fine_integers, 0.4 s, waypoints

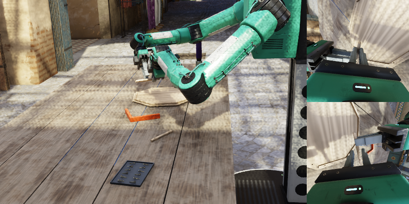R 617 -46 126, -29 65 -71, -29 64 71, 24. L 578 -38 116, 30 -64 -71, -29 64 -71, 9. Base. Camera 268 1773 589, 17 -94 -31, -99 -16 -5
61661,-4564,12641,5837,-27025,-11215,2376,57840,-3790,11602,-5900,26946,-11136,876,0,0,0

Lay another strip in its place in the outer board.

61306,-3683,11874,5875,-26999,-11159,2376,57850,-3791,11599,-6017,26921,-11120,25,-1,2,-2
